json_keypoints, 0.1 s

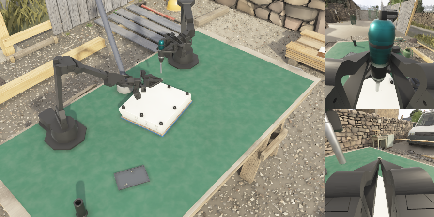R 295 5 211, 68 73 -7, 74 -68 4, 2. L 248 59 352, -17 -97 -18, -98 18 -3, 31. Camera 1256 -977 1271, -51 53 -67, 73 69 -1
{"right": {"points": [213.7, -82.7, 219.2, 286.8, 12.6, 210.3, 303.0, -2.3, 211.1]}, "left": {"points": [269.5, 174.7, 373.8, 223.6, 63.1, 351.7, 273.3, 53.9, 353.1]}}

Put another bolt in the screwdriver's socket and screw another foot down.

{"right": {"points": [202.9, -44.0, 217.0, 276.9, 50.6, 207.8, 291.6, 37.0, 208.5]}, "left": {"points": [286.9, 198.9, 390.2, 252.3, 84.0, 366.7, 298.8, 79.3, 367.7]}}
